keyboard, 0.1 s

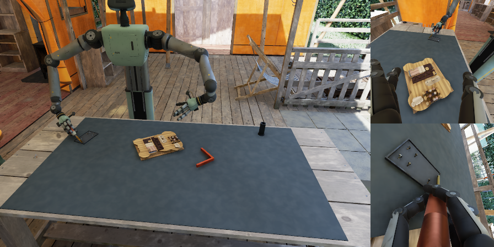R -822 942 1445, 64 53 -56, 3 -74 -67, 25, tips 0 -13 143, 23 -9 143, 0 30 147, -23 -2 145. L -57 716 1364, -91 42 7, 7 0 100, 126, tips 0 76 145, 23 -102 130, 0 -74 147, -23 -102 129. Base. Camera 987, 0 52 86, 100 0 0

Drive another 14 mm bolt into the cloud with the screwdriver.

R> s1 x15
